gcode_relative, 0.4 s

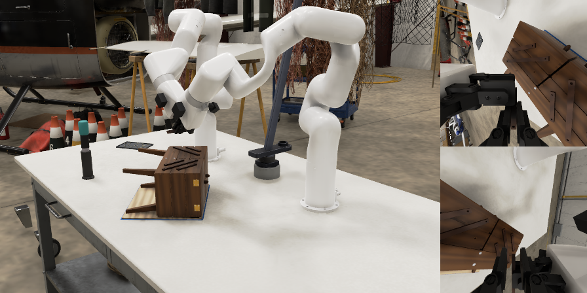R 366 7 265, 0 71 -70, 0 70 71, 20. L 403 40 265, 0 -71 -71, 0 71 -71, 8. Camera 1191 1366 635, -56 -78 -27, -81 58 -2

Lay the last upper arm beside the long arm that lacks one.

T1 G91 G1 X-3.7 Y-40.6 Z21.5 A-1.6 B2.8 C-2.5 S9.0
T2 G91 G1 X-0.2 Y-0.7 Z-0.1 A0.3 B-0.2 C-0.3 S0.0
